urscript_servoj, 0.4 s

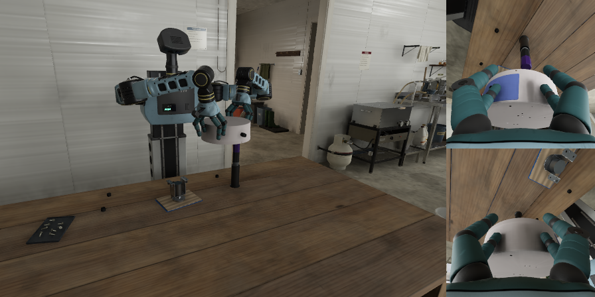R joints 97 6 -80 56 -76 99 19, 525 19 1066, -15 20 -97, -83 -56 1, 70, tips 19 -43 131, 19 43 131, -19 43 131, -19 -43 132. L joints 89 73 -66 129 -77 93 93, 386 216 1068, 14 -21 -97, 82 57 0, 70, tips 19 43 131, 19 -43 131, -19 -43 131, -19 43 131. Torso joints 687. Base. Camera 1442 -383 1320, -85 42 -30, 44 90 2
servoj([1.6911, 0.1102, -1.3892, 0.9818, -1.3334, 1.7228, 0.3303]) # right
rq_move(96) # right
set_thumb([0.019, -0.043, 0.131]) # right
set_index([0.019, 0.043, 0.131]) # right
set_middle([-0.019, 0.043, 0.131]) # right
set_ring([-0.019, -0.043, 0.132]) # right
servoj([1.5477, 1.2715, -1.1544, 2.2500, -1.3359, 1.6271, 1.6177]) # left
rq_move(96) # left
set_thumb([0.019, 0.043, 0.131]) # left
set_index([0.019, -0.043, 0.131]) # left
set_middle([-0.019, -0.043, 0.131]) # left
set_ring([-0.019, 0.043, 0.131]) # left
set_torso([0.687])
set_base([0.000, 0.000, 0.0000])

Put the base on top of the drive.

servoj([1.6904, 0.1090, -1.3851, 0.9960, -1.3256, 1.7193, 0.3384]) # right
set_middle([-0.019, 0.021, 0.129]) # right
set_ring([-0.019, -0.020, 0.129]) # right
servoj([1.5497, 1.2585, -1.1543, 2.2441, -1.3391, 1.6209, 1.6279]) # left
set_thumb([0.019, 0.043, 0.130]) # left
set_middle([-0.019, -0.023, 0.129]) # left
set_ring([-0.019, 0.024, 0.130]) # left
set_base([0.000, -0.009, -0.0001])
